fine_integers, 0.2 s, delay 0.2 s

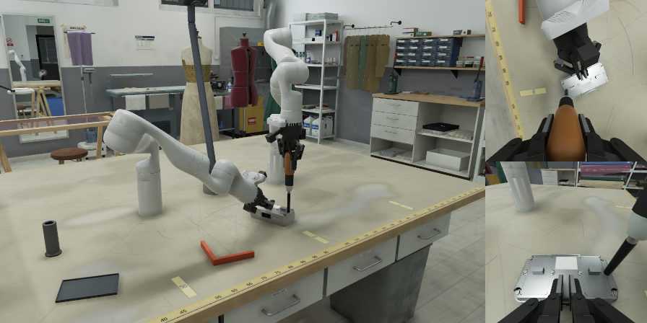R 400 -18 67, -25 79 -57, 95 31 0, 8. L 456 36 233, 0 1 -100, -99 14 0, 36. Camera 1424 -866 599, -78 56 -27, 58 81 0
39976,-1840,6670,-13322,-18303,-7067,796,45609,3583,23254,-20593,23666,45,3583

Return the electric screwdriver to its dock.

39973,-1837,6102,-13402,-18337,-7007,900,45616,3577,22753,-20592,23674,19,1972
